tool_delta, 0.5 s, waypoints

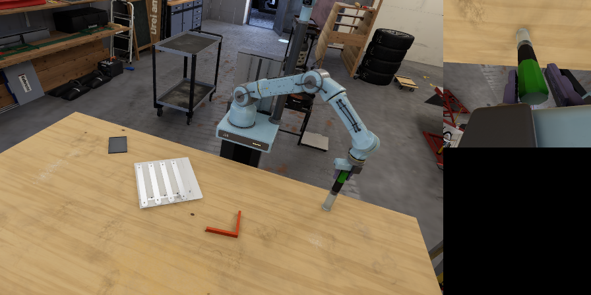R 646 729 876, 0 100 0, -100 0 4, 45. Base. Camera 1691, 7 58 81, 99 -12 0

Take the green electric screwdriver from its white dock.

R500500505500500501455 B500500500
